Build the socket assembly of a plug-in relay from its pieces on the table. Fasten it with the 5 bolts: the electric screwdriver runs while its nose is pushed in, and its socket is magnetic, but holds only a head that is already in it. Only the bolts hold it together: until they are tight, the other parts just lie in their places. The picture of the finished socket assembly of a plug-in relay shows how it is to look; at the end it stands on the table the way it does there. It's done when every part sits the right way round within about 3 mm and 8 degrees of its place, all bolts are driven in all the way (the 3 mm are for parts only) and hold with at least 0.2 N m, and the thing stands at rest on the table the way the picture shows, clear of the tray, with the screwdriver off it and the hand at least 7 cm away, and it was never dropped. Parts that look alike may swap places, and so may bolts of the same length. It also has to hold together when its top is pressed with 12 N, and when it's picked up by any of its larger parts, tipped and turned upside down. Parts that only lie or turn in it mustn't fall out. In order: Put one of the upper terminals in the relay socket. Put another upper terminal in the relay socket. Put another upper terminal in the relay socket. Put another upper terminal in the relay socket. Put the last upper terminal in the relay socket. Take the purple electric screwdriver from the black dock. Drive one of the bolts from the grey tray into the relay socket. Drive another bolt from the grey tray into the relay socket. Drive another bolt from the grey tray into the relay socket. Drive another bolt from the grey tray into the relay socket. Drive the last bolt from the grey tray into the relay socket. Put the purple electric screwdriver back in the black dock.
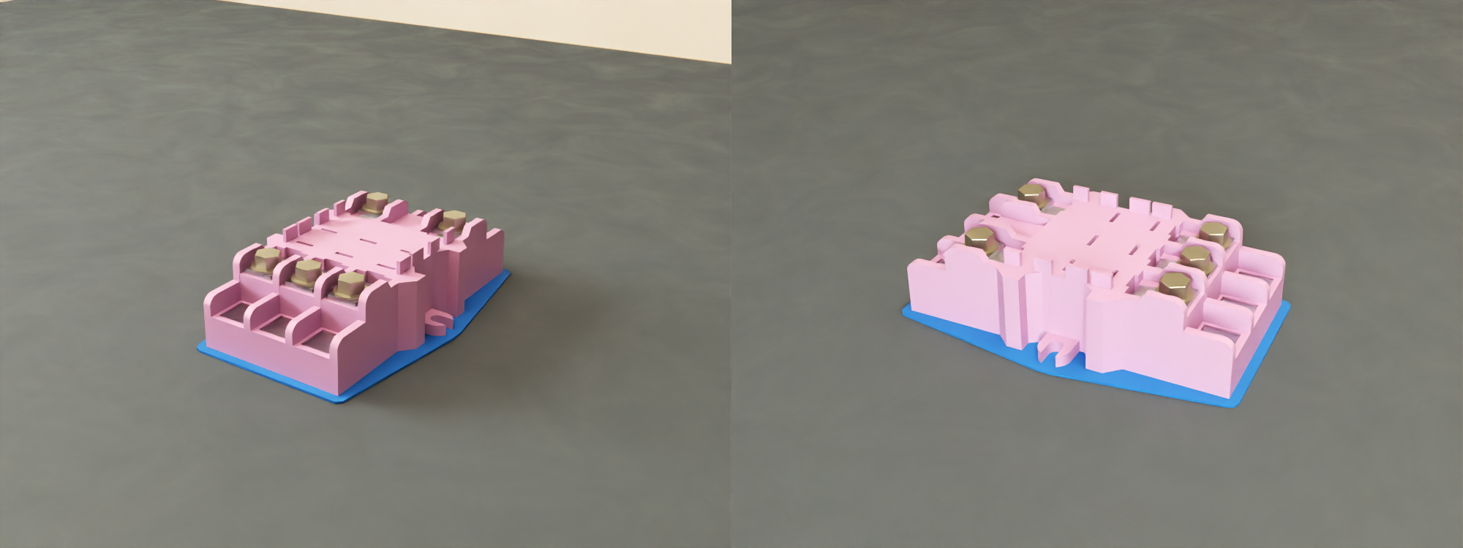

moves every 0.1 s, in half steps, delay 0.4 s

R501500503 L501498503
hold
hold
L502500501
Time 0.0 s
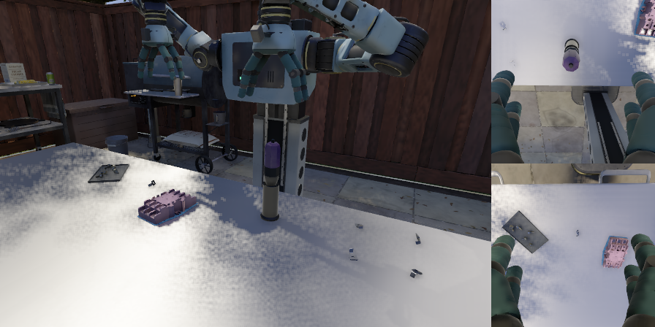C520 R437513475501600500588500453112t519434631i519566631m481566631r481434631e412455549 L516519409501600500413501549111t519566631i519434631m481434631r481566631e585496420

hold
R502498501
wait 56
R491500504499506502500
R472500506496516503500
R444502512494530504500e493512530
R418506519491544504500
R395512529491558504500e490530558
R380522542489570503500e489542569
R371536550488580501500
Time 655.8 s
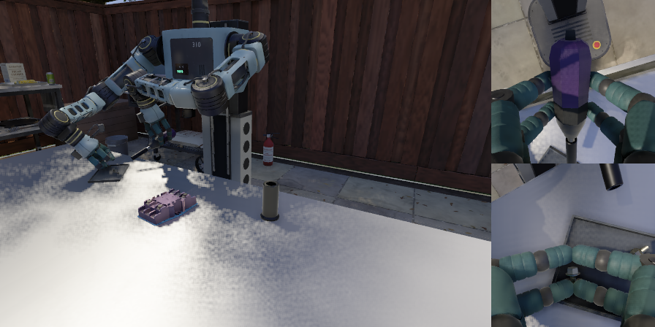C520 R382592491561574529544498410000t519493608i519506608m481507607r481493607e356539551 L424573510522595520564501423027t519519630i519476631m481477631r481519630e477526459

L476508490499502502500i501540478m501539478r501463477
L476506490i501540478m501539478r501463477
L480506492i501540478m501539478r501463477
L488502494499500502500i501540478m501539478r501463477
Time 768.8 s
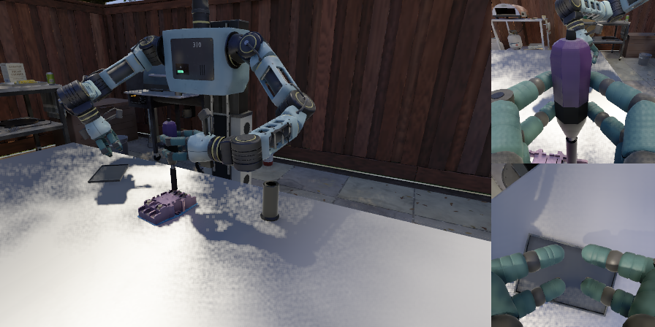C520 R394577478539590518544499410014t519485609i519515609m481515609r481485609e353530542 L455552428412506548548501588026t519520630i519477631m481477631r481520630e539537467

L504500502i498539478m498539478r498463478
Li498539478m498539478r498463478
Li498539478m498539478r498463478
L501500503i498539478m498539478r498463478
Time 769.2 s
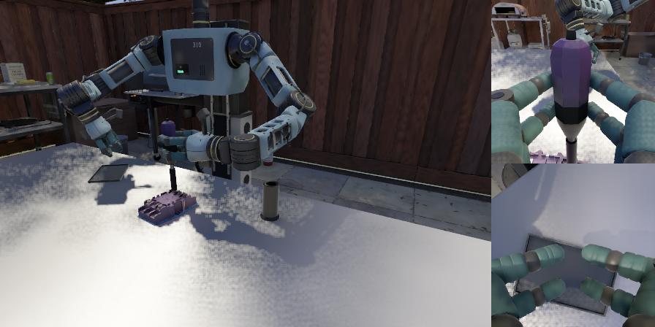C520 R394577478539590518544499410014t519485609i519515609m481515609r481485609e353530542 L455552428412506548548501588026t519520630i519477631m481477631r481520630e539538467

Li498539478m498539478r498463478
Li498539478m498539478r498463478
Li498539478m498539478r498463478
Li498539478m498539478r498463478
Li498539478m498539478r498463478
Li498539478m498539478r498463478
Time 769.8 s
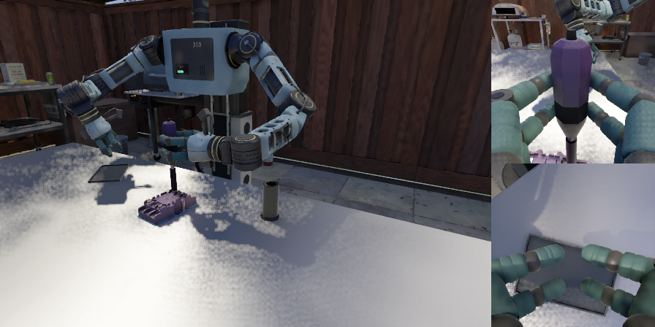C520 R394577478539590518544499410014t519485609i519515609m481515609r481485609e353530542 L455553428412506548548502588026t519520630i519477631m481477631r481520630e539537467

Li498539478m498539478r498463478
Li498539478m498539478r498463478
Li498539478m498539478r498463478
Li498539478m498539478r498463478
Li498539478m498539478r498463478
Li498539478m498539478r498463478
Li498539478m498539478r498463478
Li498539478m498539478r498463478
Li498539478m498539478r498463478
Li498539478m498539478r498463478
Li498539478m498539478r498463478
Li498539478m498539478r498463478
Li498539478m498539478r498463478
Li498539478m498539478r498463478
Li498539478m498539478r498463478
Li498539478m498539478r498463478
Li498539478m498539478r498463478
Li498539478m498539478r498463478
Li498539478m498539478r498463478
Li498539478m498539478r498463478
Li498539478m498539478r498463478
Li498539478m498539478r498463478
Li498539478m498539478r498463478
Li498539478m498539478r498463478
Li498539478m498539478r498463478
Li498539478m498539478r498463478
Li498539478m498539478r498463478
Li498539478m498539478r498463478
Li498539478m498539478r498463478
Li498539478m498539478r498463478
Li498539478m498539478r498463478
Li498539478m498539478r498463478
Li498539478m498539478r498463478
Li498539478m498539478r498463478
Li498539478m498539478r498463478
L501504503i498539478m498539478r498463478
L501508503i498539478m498539478r498463478
Li498539478m498539478r498463478
L499504502i498539478m498539478r498463478
Li498539478m498539478r498463478
L499504502i498539478m498539478r498463478
Li498539478m498539478r498463478
Li498539478m498539478r498463478
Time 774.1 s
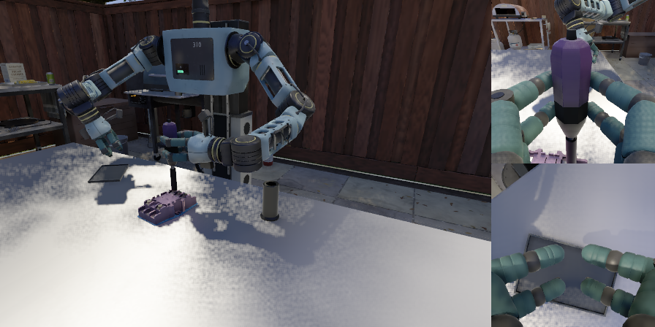C520 R394577478539590518544499410014t519485609i519515609m481515609r481485609e353530542 L455553428412506548548502588026t519520630i519477631m481477631r481520630e539538467

L501504503i498539478m498539478r498463478
Li498539478m498539478r498463478
L501506503i498539478m498539478r498463478
Li498539478m498539478r498463478
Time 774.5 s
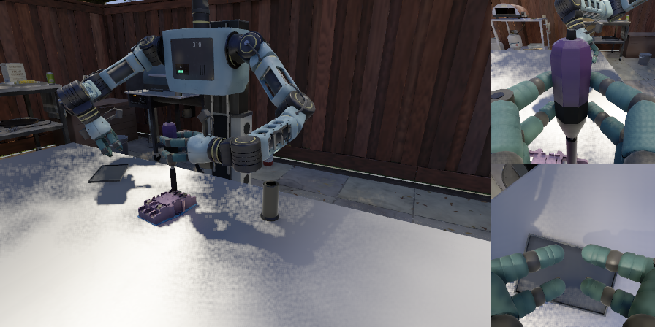C520 R394577478539590518544499410014t519485609i519515609m481515609r481485609e353530542 L455553428412506548548502588026t519520630i519477631m481477631r481520630e538538467

Li498539478m498539478r498463478
Li498539478m498539478r498463478
Li498539478m498539478r498463478
L499504502i498539478m498539478r498463478
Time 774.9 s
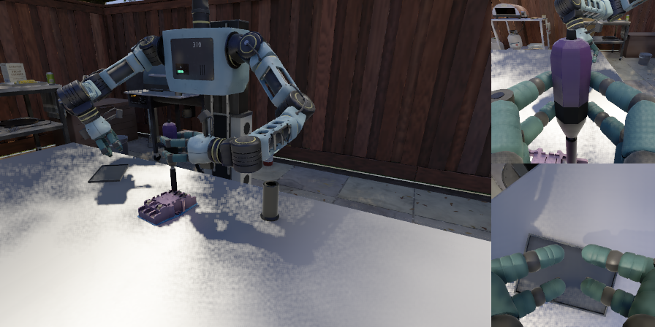C520 R394577478539590518544499410014t519485609i519515609m481515609r481485609e353530542 L455553428412506548548502588026t519520630i519477631m481477631r481520630e538538467

Li498539478m498539478r498463478
L501506503i498539478m498539478r498463478
Li498539478m498539478r498463478
L501504503i498539478m498539478r498463478
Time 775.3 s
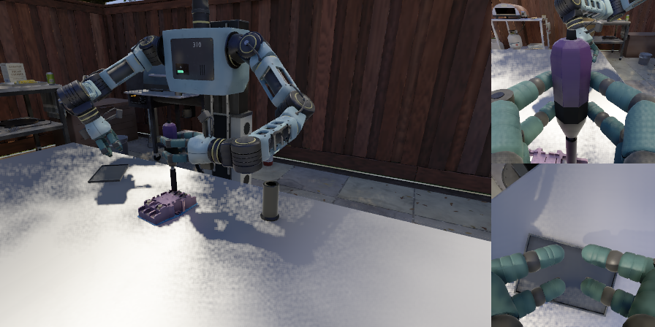C520 R394577478539590518544499410014t519485609i519515609m481515609r481485609e353530542 L455554428412506548548502588026t519520630i519477631m481477631r481520630e538538467

Li498539478m498539478r498463478
L499504502i498539478m498539478r498463478
Li498539478m498539478r498463478
Li498539478m498539478r498463478
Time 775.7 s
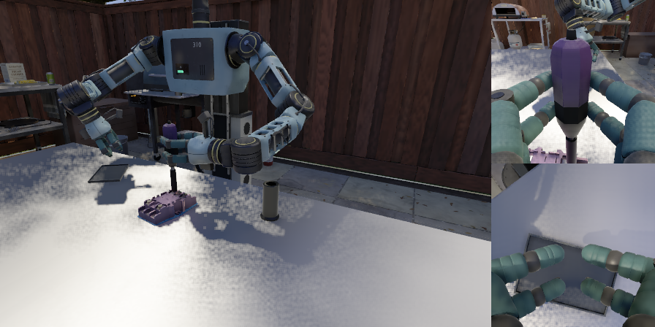C520 R394577478539590518544499410014t519485609i519515609m481515609r481485609e353530542 L455554428412506548548502588026t519520630i519477631m481477631r481520630e538538467

L501504503i498539478m498539478r498463478
Li498539478m498539478r498463478
L500504504i498539478m498539478r498463478
Li498539478m498539478r498463478
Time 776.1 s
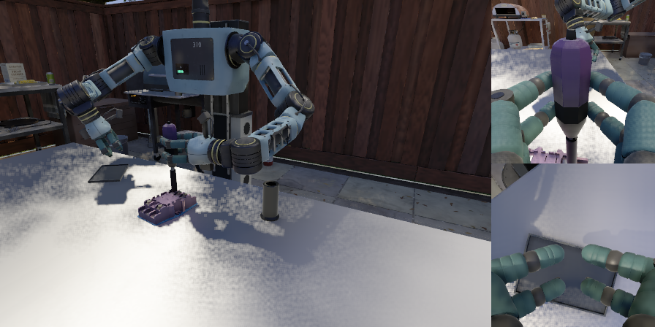C520 R394577478539590518544499410014t519485609i519515609m481515609r481485609e353530542 L455554428412506548548502588026t519520630i519477631m481477631r481520630e538538467

L501504503i498539478m498539478r498463478
L501504503i498539478m498539478r498463478
Li498539478m498539478r498463478
Lt500475489i498539479m498538479r498462478
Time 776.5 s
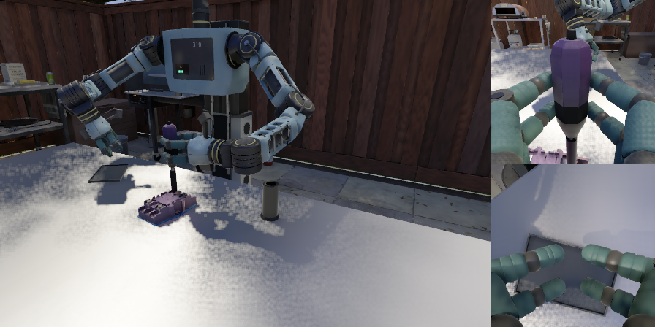C520 R394577478539590518544499410014t519485609i519515609m481515609r481485609e353530542 L455554428412506548548502588026t519520630i519477631m481477631r481520630e538538467

L500504504i498538479m498538479r498462477
Li498538479m498538479r498462477
Li498538479m498538479r498462477
L501504503i498538479m498538479r498462477
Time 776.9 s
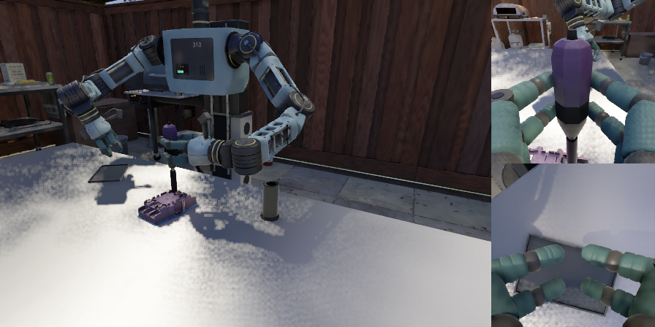C520 R394577478540590518544499410014t519485609i519515609m481515609r481485609e353530542 L455555428412506548548502588026t519520630i519477630m481478630r481520631e538538468

Li498538479m498538479r498462477
Li498538479m498538479r498462477
Li498538479m498538479r498462477
Li498538479m498538479r498462477e430572540
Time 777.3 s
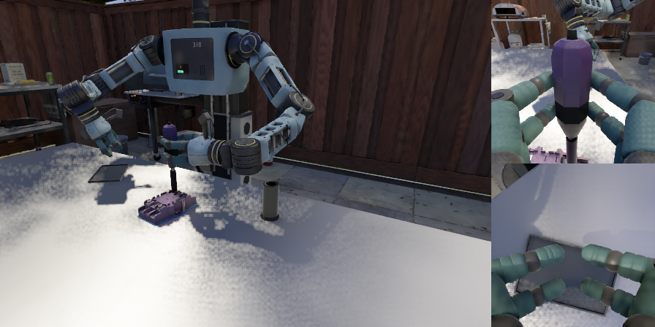C520 R394577478539590518544499410014t519485609i519515609m481515609r481485609e353530542 L455555428412506548548502588026t519520630i519477630m481478630r481520631e538538467

Li498538479m498538479r498462477
Li498538479m498538479r498462477
Li498538479m498538479r498462477
Li498538480m498537480r498462477
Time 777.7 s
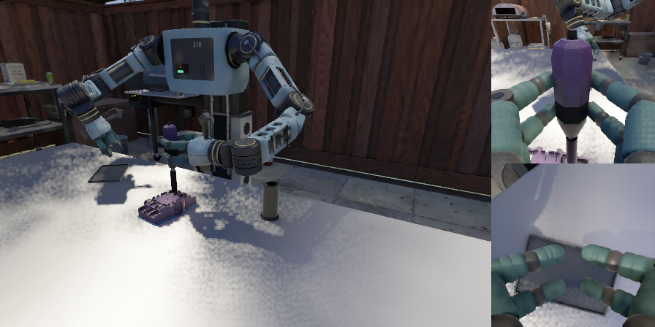C520 R394577478539590518544499410014t519485609i519515609m481515609r481485609e353530542 L455555428412506548548502588026t519520630i519477630m481478630r481520631e538538467

Li498538480m498537480r498462477
Li498538480m498538480r498462477
Li498538479m498538479r498462477
Li498538479m498538479r498462477
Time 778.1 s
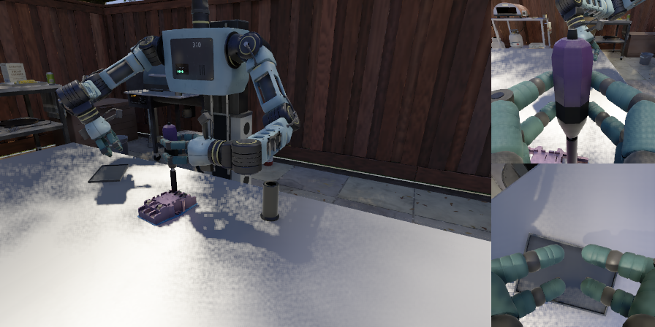C520 R394577478540590518544499410014t519485609i519515609m481515609r481485609e353530542 L455555428412506547548502588026t519521630i519478630m481478630r481521631e530547473

Li498538479m498538479r498462477
Li498538479m498538479r498462477
Li498538479m498538479r498462477
Li498538479m498538479r498462477
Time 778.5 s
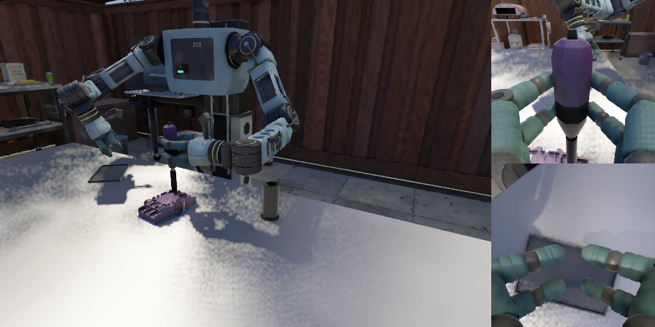C520 R394577478540590518544499410014t519485609i519515609m481515609r481485609e353530542 L455555428412506548548502588027t519520630i519477630m481478630r481520631e529547472

Li498538479m498538479r498462477
Li498538479m498538479r498462477
Li498538480m498538480r498462477
Li498538480m498538480r498462477
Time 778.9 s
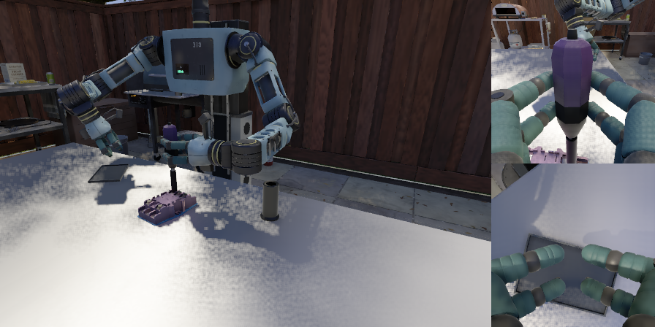C520 R394577478539590518544499410014t519485609i519515609m481515609r481485609e353530542 L455555428412506548548502588027t519520630i519477630m481478630r481520631e529547472

Li498538480m498538480r498462477
Li498538480m498538480r498462477
Lt500474488i498538480m498538480r498462477
Li498538480m498538480r498462477
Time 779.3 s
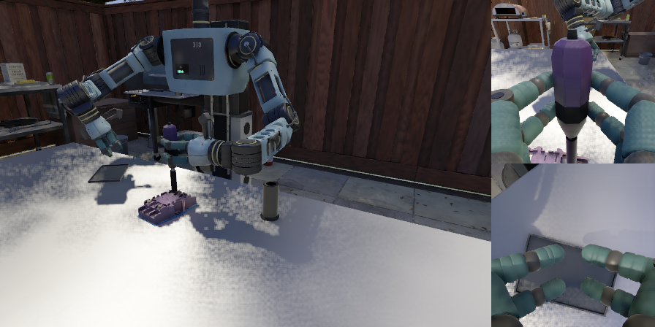C520 R394577478539590518544499410014t519485609i519515609m481515609r481485609e353530542 L455555428412506548548502588027t519520630i519477630m481478630r481520631e529547472

Li498538480m498538480r498462477
Li498538479m498538479r498462477
Li498538479m498538479r498462477
Li498538479m498538479r498462477
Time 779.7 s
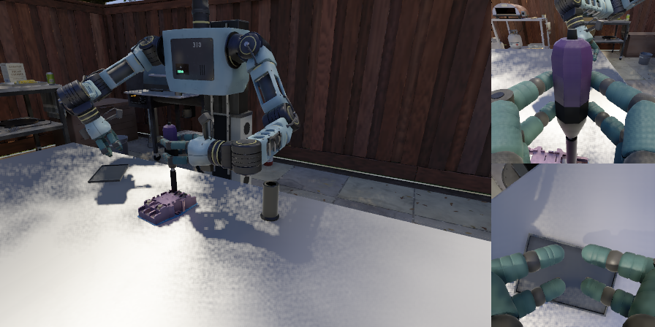C520 R394577478539590518544499410014t519485609i519515609m481515609r481485609e353530542 L455555428412506548548502588027t519520630i519477631m481478630r481520630e529547472

Li498538479m498538479r498462477
Li498538479m498538479r498462477
Li498538479m498538479r498462477
Li498538479m498538479r498462477
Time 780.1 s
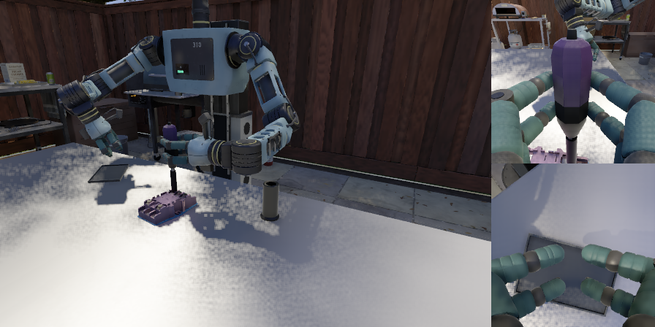C520 R394577478539590518544499410014t519485609i519515609m481515609r481485609e353530542 L455555428412506548548502588027t519520630i519477631m481478630r481520630e529547472

Li498538479m498538479r498462477
Li498538480m498538480r498462477
Li498538480m498538480r498462477
Li498538480m498538480r498462477
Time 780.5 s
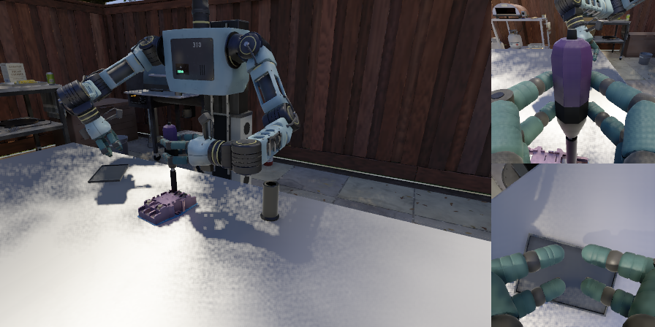C520 R394577478539590518544499410014t519485609i519515609m481515609r481485609e353530542 L455555428412506548548502588027t519520630i519477631m481478630r481520630e529547472

Li498538480m498538480r498462477
Li498538480m498538480r498462477
Li498538480m498538480r498462477
Li498538480m498538480r498462477
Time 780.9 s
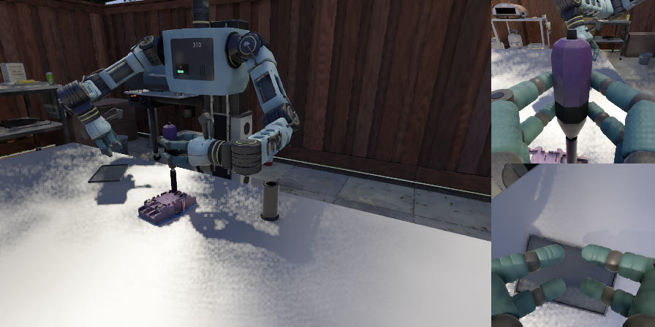C520 R394577478539590518544499410014t519485609i519515609m481515609r481485609e353530542 L455555428412506548548502588027t519520630i519477631m481478630r481520630e529547472

Li498538480m498538480r498462477
Li498538480m498538480r498462477
L499498502i498538480m498538480r498462477
L499490502i498538480m498538480r498462477
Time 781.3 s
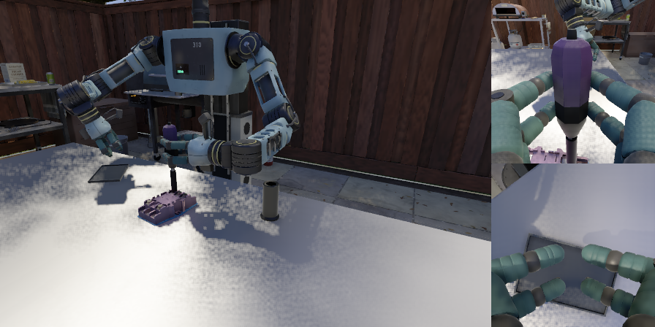C520 R394577478539590518544499410014t519485609i519515609m481515609r481485609e353530542 L455555428412506548548502588027t519520630i519477631m481477630r481520630e529547472

L499480502i498538480m498538480r498462477
L500472504i498538480m498538480r498462477
L500466504i498538480m498538480r498462477
L500464504i498538479m498538479r498462476
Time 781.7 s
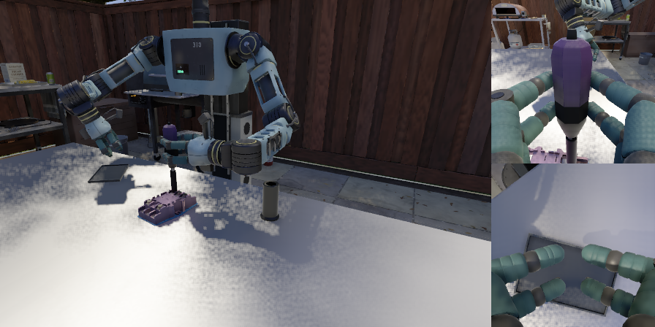C520 R394577478539590518544499410014t519485609i519515609m481515609r481485609e353530542 L455555428412506548548502588027t519520630i519477631m481478630r481520630e529547472

L501474503i498538479m498538479r498462476
R501500503 Li498538480m498538480r498462477
Li498538480m498538480r498462477
Li498538479m498538479r498462477
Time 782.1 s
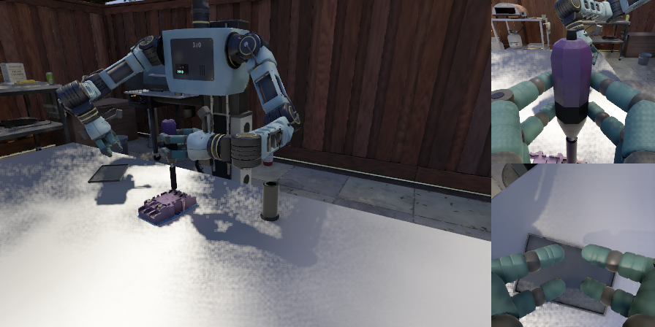C520 R394577478539590518544499410014t519485609i519515609m481515609r481485609e353530542 L455551428412506548548501588027t519520630i519477631m481477630r481520630e530547472

Li498538479m498538479r498462477
Li498538479m498538479r498462477
Li498538480m498538480r498462477
Li498538480m498538480r498462477
Li498538479m498538479r498462477
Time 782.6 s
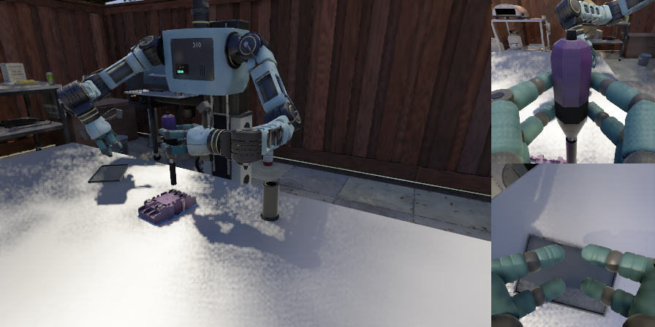C520 R394577478539590518544499410014t519485609i519515609m481515609r481485609e353530542 L455548428412506548548501588026t519520630i519477631m481477631r481520630e531546472

Li498538479m498538479r498462477
Li498538480m498538480r498462477
Li498538480m498538480r498462477
Li498538480m498538480r498462477
Li498538479m498538479r498462476
Li498538479m498538479r498462476
Li498538480m498538480r498462477
Li498538479m498538479r498462477
Li498538479m498538479r498462477
Li498538480m498538480r498462477
Li498538480m498538480r498462477
Li498538480m498538480r498462477
Li498538479m498538479r498462477
Li498538479m498538479r498462477
Li498538480m498538480r498462477
Li498538480m498538480r498462477
Li498538480m498538480r498462477
Li498538479m498538479r498462476
Li498538479m498538479r498462476
Li498538480m498538480r498462477
Li498538480m498538480r498462477
Li498538480m498538480r498462477
Li498538480m498538480r498462477
Li498538480m498538480r498462477
Li498538480m498538480r498462477
Li498538480m498538480r498462477
Li498538480m498538480r498462477
Li498538480m498538480r498462477
Li498538480m498538480r498462477
Li498538480m498538480r498462477
Li498538480m498538480r498462477
Li498538480m498538480r498462477
Li498538480m498538480r498462477
Li498538480m498538480r498462477
Li498538480m498538480r498462477
Li498538480m498538480r498462477
Li498538480m498538480r498462477
Li498538480m498538480r498462477
Li498538480m498538480r498462477
Li498538480m498538480r498462477
Li498538480m498538480r498462477
Li498538480m498538480r498462477
Li498538480m498538480r498462477
Li498538480m498538480r498462477
Li498538480m498538480r498462477
Li498538480m498538480r498462477
Li498538480m498538480r498462477
Li498538480m498538480r498462477
Li498538480m498538480r498462477
Li498538480m498538480r498462477
Li498538480m498538480r498462477
Li498538480m498538480r498462477
Li498538480m498538480r498462477
Li498538480m498538480r498462477
Li498538480m498538480r498462477
Li498538480m498538480r498462477
Li498538480m498538480r498462477
Li498538480m498538480r498462477
Li498538480m498538480r498462477
Li498538480m498538480r498462477
Li498538480m498538480r498462477
Li498538480m498538480r498462477
Li498538480m498538480r498462477
Li498538480m498538480r498462477
Li498538480m498538480r498462477
Li498538480m498538480r498462477
Li498538480m498538480r498462477
Li498538480m498538480r498462477
Li498538480m498538480r498462477
Li498538480m498538480r498462477
Li498538480m498538480r498462477
Li498538480m498538480r498462477
Li498538480m498538480r498462477
Li498538480m498538480r498462477
Li498538480m498538480r498462477
Li498538480m498538480r498462477
Li498538480m498538480r498462477
Li498538480m498538480r498462477
Li498538480m498538480r498462477
Li498538480m498538480r498462477
Li498538480m498538480r498462477
Li498538480m498538480r498462477
Li498538480m498538480r498462477
Li498538480m498538480r498462477
Li498538480m498538480r498462477
Li498538480m498538480r498462477
Li498538480m498538480r498462477
Li498538480m498538480r498462477
Li498538480m498538480r498462477
Li498538480m498538480r498462477
Li498538480m498538480r498462477
Li498538480m498538480r498462477
Li498538480m498538480r498462477
Li498538480m498538480r498462477
Li498538480m498538480r498462477
Li498538480m498538480r498462477
Li498538480m498538480r498462477
Li498538480m498538480r498462477
Li498538480m498538480r498462477
Li498538480m498538480r498462477
Li498538480m498538480r498462477
Li498538480m498538480r498462477
Li498538480m498538480r498462477
Li498538480m498538480r498462477
Li498538480m498538480r498462477
Li498538480m498538480r498462477
Li498538480m498538480r498462477
Li498538480m498538480r498462477
Li498538480m498538480r498462477
Li498538480m498538480r498462477
Li498538480m498538480r498462477
Li498538480m498538480r498462477
Li498538480m498538480r498462477
Li498538480m498538480r498462477
Li498538480m498538480r498462477
Li498538480m498538480r498462477
Li498538480m498538480r498462477
Li498538480m498538480r498462477
Li498538480m498538480r498462477
Li498538480m498538480r498462477
L503494504500498500500i498538480m498538480r498462477
L510488503500496500500i498538480m498538480r498462477
L520482501500490500500t501474488i498538480m498538480r498462477
L540478500500482500500i498538480m498538480r498462477
L561476500500472500500i498538480m498538480r498462477
L588476500500462500500i498538480m498538480r498462477
L606476499500456500500i498538480m498538480r498462477
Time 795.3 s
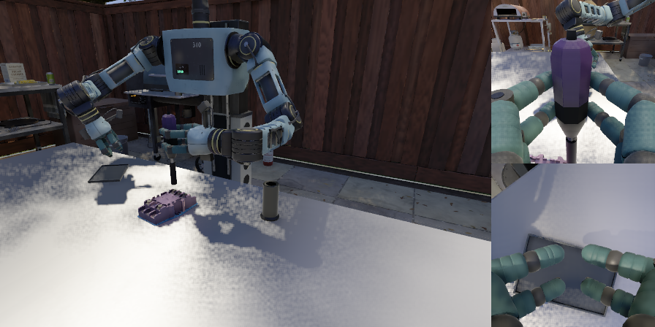C520 R394577478540590518544499410014t519485609i519515609m481515609r481485609e353530542 L455548428412506547547501588026t519520630i519477631m481477631r481520630e531547473

L620476499499452502500i498538480m498538480r498462477
L623476498499450502500i498539480m498538480r498462477
L624474499499448502500i498539480m498538480r498462477
L623472501502448501500i498539480m498538480r498462477
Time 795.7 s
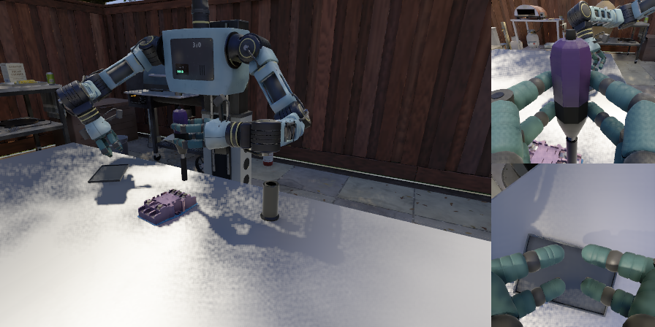C520 R394577478540590518544499410014t519485609i519515609m481515609r481485609e353530542 L465544427406506533533501594026t519520630i519477631m481477631r481520630e541547480

L621474501502448501500i498539479m498538479r498462476
L619480501501448503500i498539479m498538479r498462476
L614484498499448502500i498539479m498538479r498462476
L607486497499452502500i498539479m498538479r498462476e498498569
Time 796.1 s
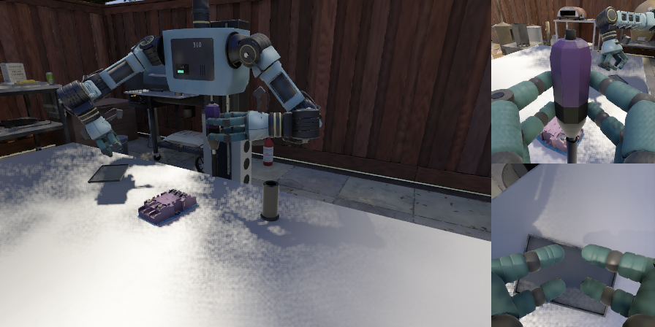C520 R394577478540590518544499410014t519485609i519515609m481515609r481485609e353530542 L486541425400506503503502600026t520520630i519477631m481477631r481520630e552546498

L589488497500460500500i498539479m498538479r498462476
L573488497500468500500i498539479m498538479r498462476
L555490499499476502500i498539479m498538479r498462476
L538492500499482502500i498539479m498538479r498462476
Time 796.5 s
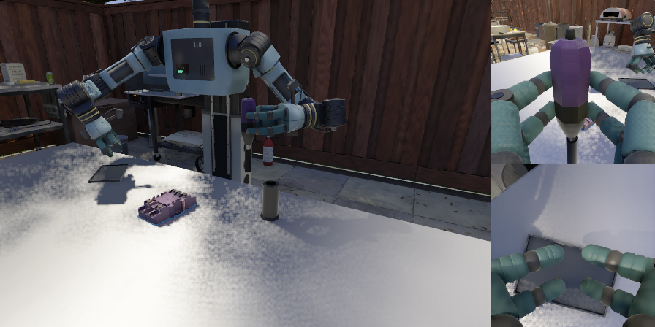C520 R394577478540590518544499410014t519485609i519515609m481515609r481485609e353530542 L507537424404506472472501596026t520519630i519477631m481477631r481520630e554547514

L522494500i498539479m498538479r498462476
L511496501500494500500i498539479m498538479r498462476
Li498539479m498538479r498462476
Lt499475488i498539479m498538479r498462476
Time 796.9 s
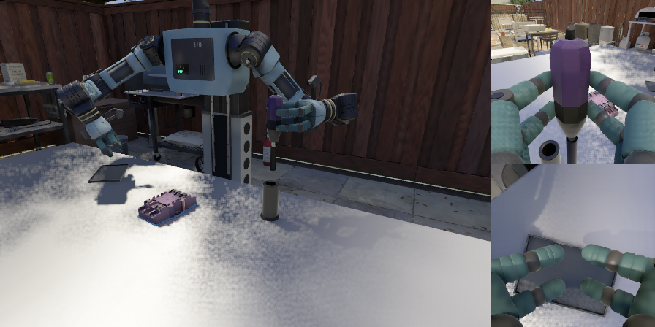C520 R394577478539590518544499410014t519485609i519515609m481515609r481485609e353530542 L521535423412506452452501588026t520519630i519477631m481477631r481520630e554546522

L498496504i498539479m498538479r499462476
Li498539479m498538479r499462476
Lt500475488i498539479m498538479r499462477
Li498539479m498538479r499462477
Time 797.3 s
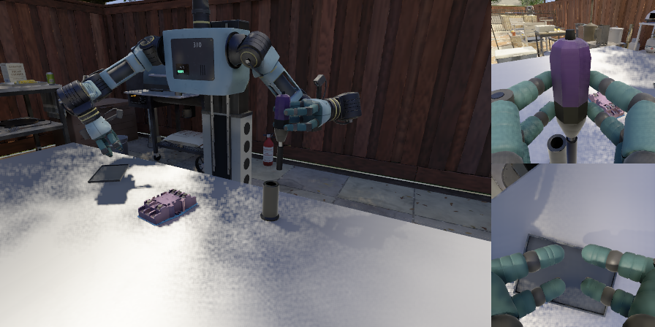C520 R394577478539590518544499410014t519485609i519515609m481515609r481485609e353530542 L524535423415506448448501585026t520519630i519477631m481477631r481520630e553546523

Li498539479m498538479r499462477
Li498539479m498538479r499462477
Li498539479m498538480r499462477
Li498539479m498538479r499462477
Li498539479m498538479r499462477
Li498539479m498538479r499463477
Li498539479m498538479r499463477
Li498539479m498538479r499462477
Li498539479m498538479r499462477
Li498539479m499538479r499463477
Li499539479m499538479r499463477
Li499539479m499538479r499463477
Li499539479m499538479r499463477
Li499539479m499539479r499463477
Li499539479m499538479r499463477
Li499539479m499538479r499463477
Li499539479m499538479r499463477
Li499539479m499538479r499463477
Li499539479m499538479r499463477
Li499539479m499538479r499463477
Li499539479m499538479r499463477
Li499539479m499538479r499463477
Li499539479m499539479r499463477
Li499539479m499539479r499463477
Li499539479m499538479r499463477
Li499539479m499538479r499463477
Li499539479m499538479r499463477
Li499539479m499539479r499463477
Li499539479m499539479r499463477
Li499539479m499538479r499463477
Li499539479m499538479r499463477
Li499539479m499538479r499463477
Li499539479m499539479r499463477
Li499539479m499539479r499463477
Li499539479m499538479r499463477
Li499539479m499538479r499463477
Li499539479m499538480r499463478
Li499539479m499539479r499463477
Li499539479m499539479r499463477
Lt500475489i499539479m499539479r499463477
L496498498i499539479m499539480r499463478
L491498491i499539479m499539480r499463478
L486498479i499539479m499539479r499463478
L481500463i499539479m499539479r499463478
L477504452i499539479m499539479r499463478
L476514451498500499500i499539479m499539479r499463478
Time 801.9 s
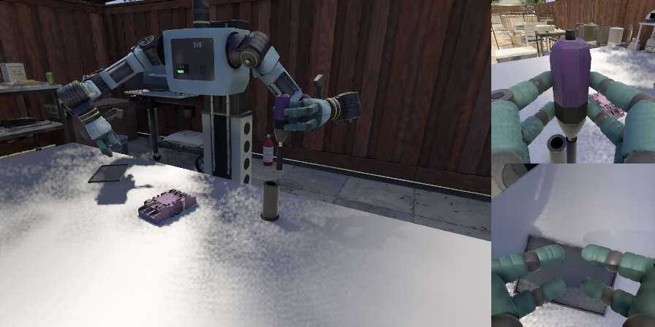C520 R394577478539590518544499410014t519485609i519515609m481515609r481485609e353530542 L524535423415506448448501585026t519519630i519476631m481477631r481520630e553546523

L480526460i499539479m499539479r499463478
L489544478i499539479m499539479r499463478
L496558494i499539479m499539479r499463478
L499570502i499539479m499539479r499463478
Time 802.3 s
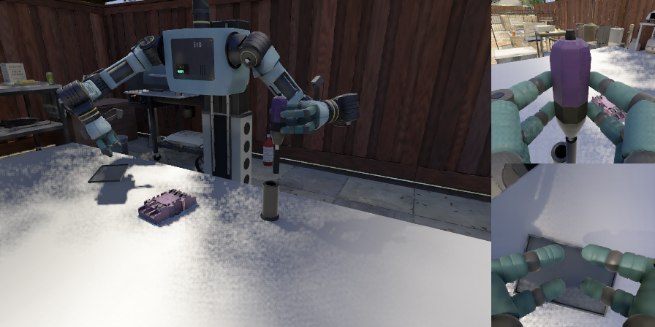C520 R394577478539590518544499410014t519485609i519515609m481515609r481485609e353530542 L521535418415506448448501585026t519519630i519476631m481477631r481520630e553547518

L498570504i499539479m499539479r499463478e486512502
L498568504i499539479m499539479r499463478
L497558505i499539479m499539479r499463478
L495544504i499539479m499539479r499463478
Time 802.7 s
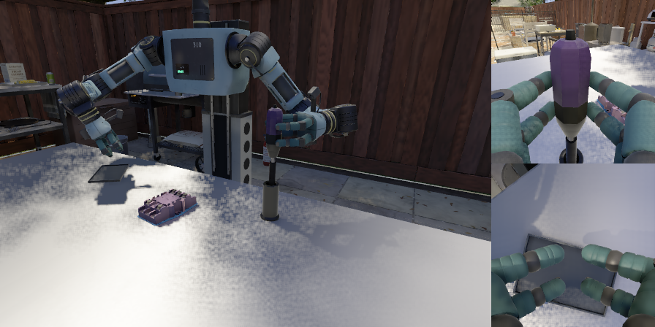C520 R394577478539590518544499410014t519485609i519515609m481515609r481485609e353530542 L519542411415505448448502586026t519519630i519476631m481477631r481520630e552548514

L496532503i499539479m499539479r499463478
L497524501i499539479m499539479r499463478
L499518502i499539479m499539479r499463478
Li499539479m499539479r499463478
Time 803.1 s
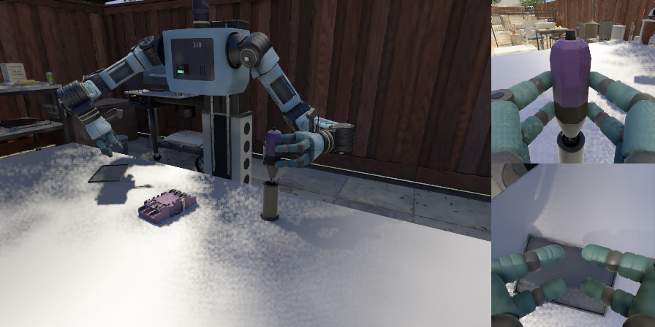C520 R394577478539590518544499410014t519485609i519515609m481515609r481485609e353530542 L518553411415505448448502585026t519519630i519476631m481477631r481520630e549551514

Li499539479m499539479r499463478
Li499539479m499539479r499463478
Li499539479m499539479r499463478
Li499539479m499539479r499463478
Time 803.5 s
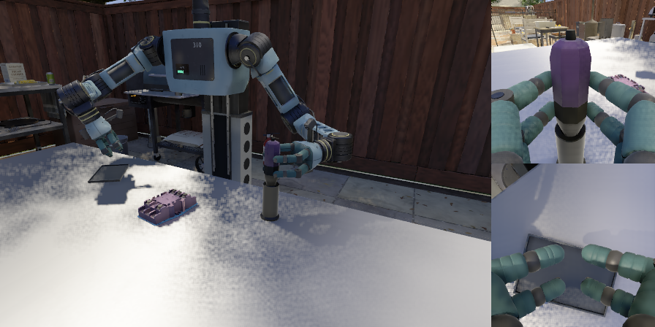C520 R394577478539590518544499410014t519485609i519515609m481515609r481485609e353530542 L518560411415505448448502585026t519519630i519476631m481477631r481519630e547552513

Li499539479m499539479r499463478
Li499539479m499539479r499463478
Li499539479m499539479r499463478
L500500504i499539479m499539479r499463478
Li499539479m499539479r499463478
Li499539479m499539479r499463478
Li499539479m499539479r499463478
Li499539479m499539479r499463478
Li499539479m499539479r499463478
Li499539479m499539479r499463478
Li499539479m499539479r499463478
Li499539479m499539479r499463478
Li499539479m499539479r499463478
Li499539479m499539479r499463478
Li499539479m499539479r499463478
Lt500476489i499539479m499539479r499463478
Li499539479m499539479r499463478
Li499539479m499539479r499463478
Li499539479m499539479r499463478
Li499539478m499539478r499463478
Li499539478m499539478r499463478
Li499539478m499539478r499463478
Li499539478m499539478r499463478
Li499539478m499539478r499463478
Li499539478m499539478r499463478
Li499539478m499539478r499463478
Li499539478m499539478r499463478
Li499539478m499539478r499463478
Li499539478m499539478r499463478
Li499539478m499539478r499463478
Li499539478m499539478r499463478
Li499539478m499539478r499463478
Li499539478m499539478r499463478
Li499539478m499539478r499463478
Li499539478m499539478r499463478
Li499539478m499539478r499463478
Li499539478m499539478r499463478
Li499539478m499539478r499463478
Lt500484494i499528488m499528488r499474488
Lt500496499i500507498m500507498r500494498
Lt500502500i500498500m500498500r500502500
Lt500504500i500497500m500497500r500504500
Lt500507500i500495500m500495500r500508500
Lt500518501i500484500m500484500r500517501
Lt500515501i500486500
Li500492500m500492500
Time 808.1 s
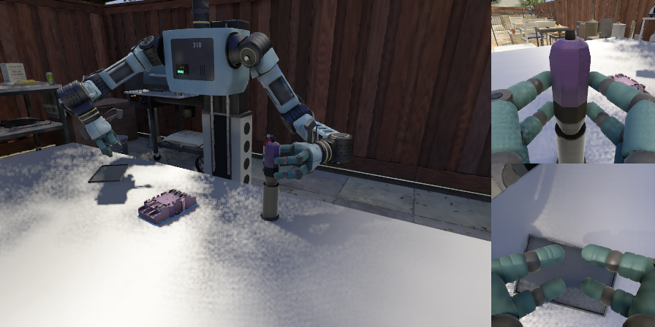C520 R394577478539590518544499410014t519485609i519515609m481515609r481485609e353530542 L518560411415505448448502585030t519520630i519474631m481475631r481520630e547552513

hold
hold
hold
Lr500501500
